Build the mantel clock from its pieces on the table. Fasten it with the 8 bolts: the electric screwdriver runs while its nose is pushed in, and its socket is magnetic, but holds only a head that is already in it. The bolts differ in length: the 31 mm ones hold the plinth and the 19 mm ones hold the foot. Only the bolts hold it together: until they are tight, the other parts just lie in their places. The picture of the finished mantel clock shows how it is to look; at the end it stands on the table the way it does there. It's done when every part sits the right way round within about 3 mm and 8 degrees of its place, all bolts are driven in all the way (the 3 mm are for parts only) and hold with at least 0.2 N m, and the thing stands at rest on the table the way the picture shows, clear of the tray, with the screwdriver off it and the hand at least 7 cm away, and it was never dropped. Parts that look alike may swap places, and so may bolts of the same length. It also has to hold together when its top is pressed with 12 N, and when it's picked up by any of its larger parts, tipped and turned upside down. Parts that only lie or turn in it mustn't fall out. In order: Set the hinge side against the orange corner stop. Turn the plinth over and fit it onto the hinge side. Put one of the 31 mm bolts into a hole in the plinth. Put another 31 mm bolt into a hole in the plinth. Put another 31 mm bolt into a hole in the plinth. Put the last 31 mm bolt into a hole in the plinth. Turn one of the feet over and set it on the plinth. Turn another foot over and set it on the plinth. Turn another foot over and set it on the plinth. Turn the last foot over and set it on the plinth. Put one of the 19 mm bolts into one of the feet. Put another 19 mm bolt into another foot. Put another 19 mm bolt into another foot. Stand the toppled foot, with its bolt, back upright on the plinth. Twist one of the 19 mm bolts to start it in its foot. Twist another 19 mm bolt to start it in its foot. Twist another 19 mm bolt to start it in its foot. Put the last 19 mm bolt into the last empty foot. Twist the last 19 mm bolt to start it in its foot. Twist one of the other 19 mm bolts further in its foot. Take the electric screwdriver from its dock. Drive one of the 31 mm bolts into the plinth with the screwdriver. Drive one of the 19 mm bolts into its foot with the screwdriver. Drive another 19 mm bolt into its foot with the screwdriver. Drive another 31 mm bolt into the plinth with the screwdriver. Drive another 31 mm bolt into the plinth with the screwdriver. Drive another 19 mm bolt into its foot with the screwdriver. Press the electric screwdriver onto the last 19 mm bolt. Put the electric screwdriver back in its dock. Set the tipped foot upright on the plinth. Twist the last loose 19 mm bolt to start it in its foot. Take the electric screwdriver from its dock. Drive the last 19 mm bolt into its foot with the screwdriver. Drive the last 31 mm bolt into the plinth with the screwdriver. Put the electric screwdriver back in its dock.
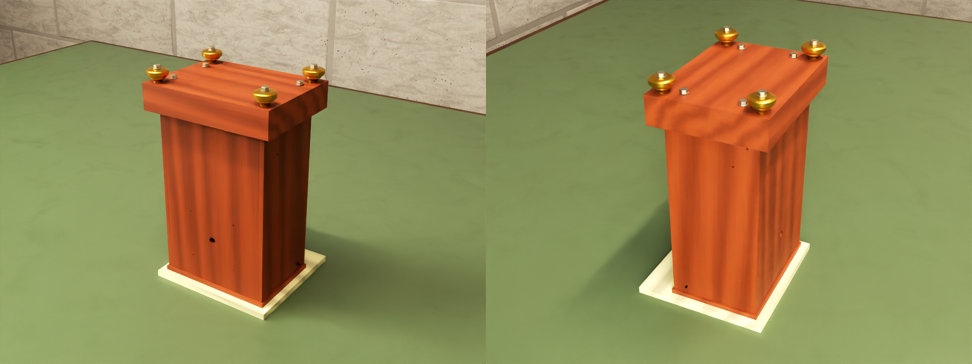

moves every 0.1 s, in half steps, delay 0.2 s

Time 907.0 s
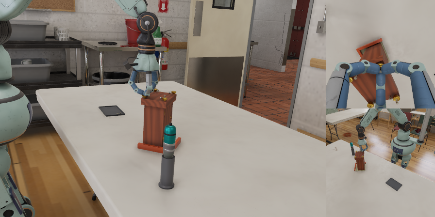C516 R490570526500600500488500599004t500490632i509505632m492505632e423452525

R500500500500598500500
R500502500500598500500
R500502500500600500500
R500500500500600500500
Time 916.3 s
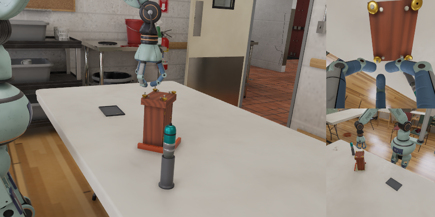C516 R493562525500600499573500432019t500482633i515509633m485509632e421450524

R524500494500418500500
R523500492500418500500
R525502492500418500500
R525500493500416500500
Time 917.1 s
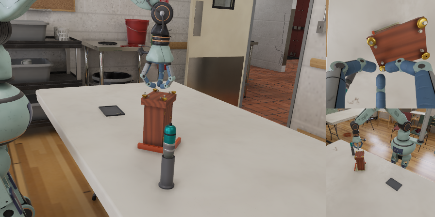C516 R503562522500600500587500550019t500482633i515509633m485509632e428457522

R520500496500418500500
R515502496500416500500
R511500495499418498500
R507498497499418498500
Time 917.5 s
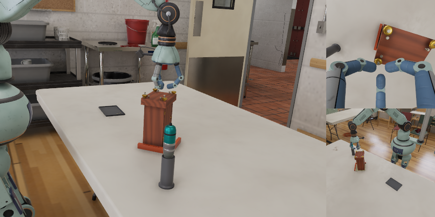C516 R508562521499600501541500591019t500482633i515509633m485509632e431460522

R504500498500436500500
R500502500500472500500
R500500500
R500498500500500500500
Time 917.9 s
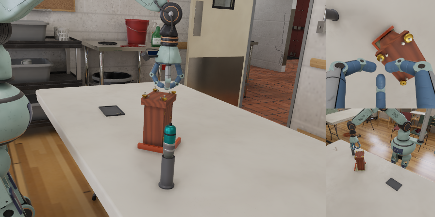C516 R509562520500600501491499600019t500482633i515509633m485509632e431460521

R500500500
hold
hold
hold
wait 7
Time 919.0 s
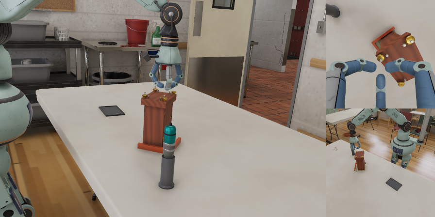C516 R509562520500600501490499599019t500482633i515509633m485509632e431460521

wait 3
R497512499
R495524498
R495528498
R497526497
R499520498
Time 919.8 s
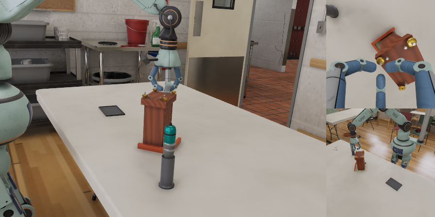C516 R508566520500600501490499599019t500482633i515509633m485509632e432462521

R499516498
R498508490
R498504479
R497500482
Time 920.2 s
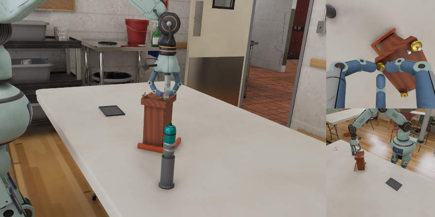C516 R508569519500600501490499599019t500483633i515509633m485509632e433463521

R497500493
R498500501
R499500503
R498500501
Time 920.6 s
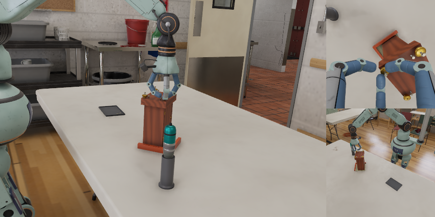C516 R507570516500600501490499599019t500483633i515509633m485509632e433462520

hold
hold
hold
hold
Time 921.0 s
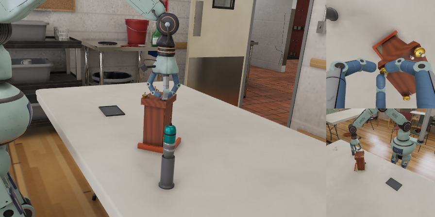C516 R507570516500600501490499599019t500483633i515509633m485509632e433462520

R503500501
R508500508
R511500515
R509500511
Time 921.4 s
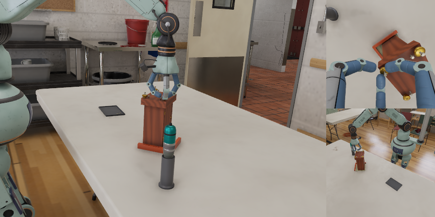C516 R508570517500600501490499599019t500483633i515509633m485509632e433463520

R506500504
R504500498
hold
hold
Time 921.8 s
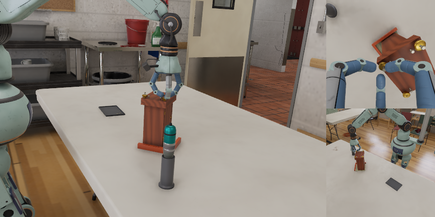C516 R509570518500600501490499599019t500483633i515509633m485509632e434464521

R502500499
hold
R500500500
hold
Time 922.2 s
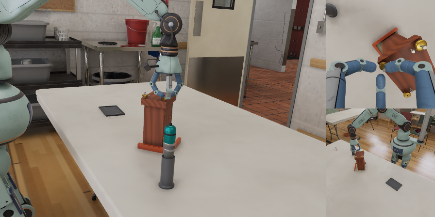C516 R510570518500600501490499599019t500483633i515509633m485509632e434464521

R496500502
R493500505
R492502508
R493502505
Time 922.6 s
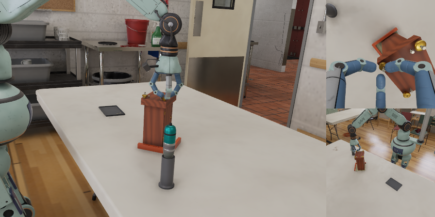C516 R509570519500600501490499599019t500483633i515509633m485509632e433463521

Rt500505500i496497500m504497500
hold
Rt500505500i496497500m504497500
Rt500504500i496497500m504498500
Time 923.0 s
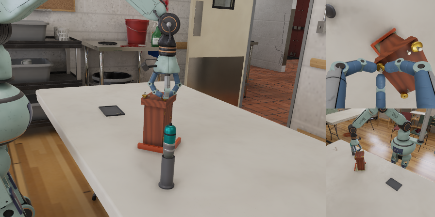C516 R508570519500600501490499599013t500486633i513507633m488507633e433463521

Rt500504500i496498500m504498500
Rt500504500i495498500m504498500
Rt500505500i498499500m504497500
Rt500501499i498499498m502499498
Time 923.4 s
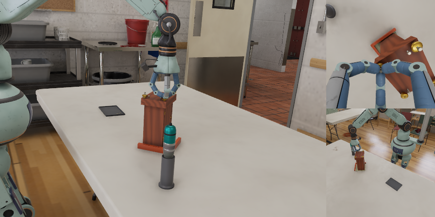C516 R508570519500600501490499599004t500490633i509505633m491505633e433463521

hold
hold
hold
Rt500501499i498499499m502499499
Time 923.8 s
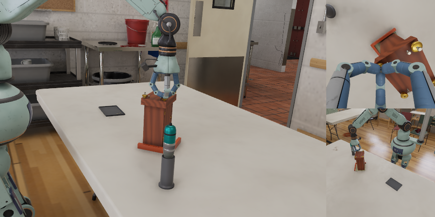C516 R508570519500600501490499599003t500491632i508505632m492504632e433463521

hold
hold
hold
Ri498499499
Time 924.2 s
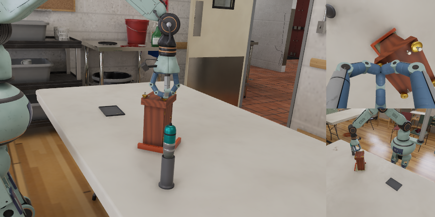C516 R508570519500600501490499599002t500491632i508505632m493504632e433463521

R500500500500506500500
R500500500500542500500
R500500500500580500500
R500502500500598500500
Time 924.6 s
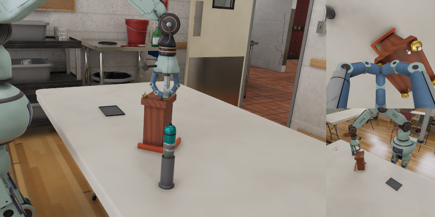C516 R508570519500600501503499600001t500491632i508504632m493504632e433463521

R500502500500600500500
R500502500501600502500
R500500500501600502500
R500502500500602500500
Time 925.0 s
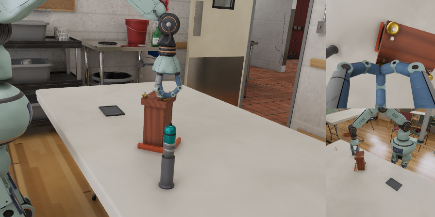C516 R508570519500600500571500571001t500491632i508504632m493504632e433463521

R500502500500600500500
R500500500500600500500
R500500500500598500500i499500500m500498500
R500500500500600500500
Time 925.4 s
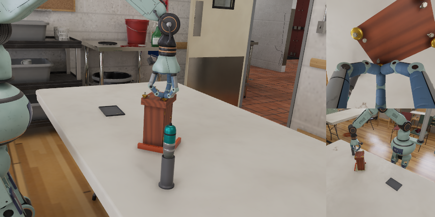C516 R508570519500600500600500501001t500491632i507504632m493504632e433463521

R500502500500602500500
R502502499500600500500
R500500500500600500500m501500499
R500500500500600500500
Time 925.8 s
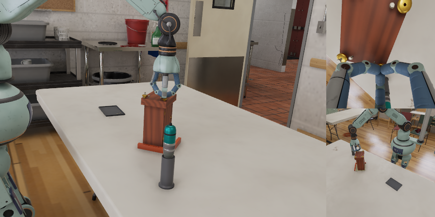C516 R508570519500600500573500431001t500491632i508504632m492503632e433463521

R500502500500600500500i499499499
R500500500500600500500
R500500500500600500500
R500500500500600500500
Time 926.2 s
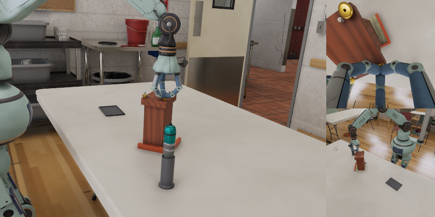C516 R508570519500600500504500400000t500492631i507504632m493504631e433463521

R500500500500592500500
R500500500500556500500
R500502500500520500500m501500500
hold
